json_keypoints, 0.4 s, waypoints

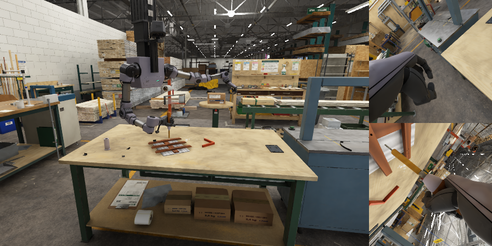R 385 -37 958, 72 68 -10, -69 71 -13, 0, tips 35 63 104, 21 37 68, 5 36 69, -11 31 64, -25 30 61. L 425 842 1111, 0 0 -100, -92 -39 0, 2, tips 16 -34 109, 22 -59 110, 5 -43 74, -11 -40 66, -27 -38 59. Base. Camera 1440 -1221 1384, -61 75 -26, 77 64 0
{"right": {"points": [298.4, -118.7, 970.6, 392.2, -44.0, 959.8, 378.4, -29.7, 957.1], "thumb": [35.4, 62.9, 103.6], "index": [21.1, 37.2, 68.5], "middle": [5.0, 35.8, 68.5], "ring": [-10.6, 31.5, 64.4], "little": [-25.3, 29.5, 61.4]}, "left": {"points": [425.5, 841.8, 1230.9, 415.0, 837.9, 1110.9, 434.9, 846.5, 1110.9], "thumb": [15.8, -34.3, 108.7], "index": [21.9, -58.5, 110.0], "middle": [5.0, -43.4, 74.3], "ring": [-11.3, -39.8, 65.7], "little": [-27.0, -37.6, 59.4]}, "base": [0.0, 0.0, 0.000]}

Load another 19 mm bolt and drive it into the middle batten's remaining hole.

{"right": {"points": [299.9, -118.1, 965.7, 393.7, -43.4, 954.2, 379.9, -29.2, 951.5], "thumb": [34.5, 65.5, 102.2], "index": [21.1, 45.1, 57.5], "middle": [6.0, 45.6, 57.8], "ring": [-10.5, 41.5, 52.7], "little": [-26.3, 38.4, 47.5]}, "left": {"points": [425.6, 841.8, 1231.0, 415.1, 837.9, 1111.0, 435.1, 846.4, 1110.9], "thumb": [15.9, -34.3, 108.8], "middle": [5.0, -43.4, 74.4], "ring": [-11.4, -39.8, 65.8], "little": [-27.3, -37.3, 58.9]}, "base": [0.3, 0.0, 0.000]}
